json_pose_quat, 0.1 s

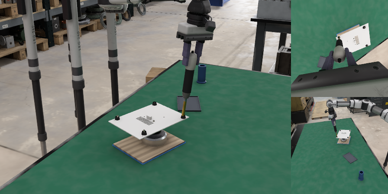R 752 -369 296, -9 -8 -99, -49 -86 11, 34. Base. Camera 1157 -1436 670, -43 81 -40, 88 47 -1
{"arm": {"position": [0.752, -0.369, 0.296], "rotation": [0.050, 0.965, -0.257, -0.034], "gripper": 0.034}, "base": [0.000, 0.000, 0.000]}

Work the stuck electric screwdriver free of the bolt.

{"arm": {"position": [0.753, -0.371, 0.294], "rotation": [0.058, 0.964, -0.256, -0.032], "gripper": 0.062}}
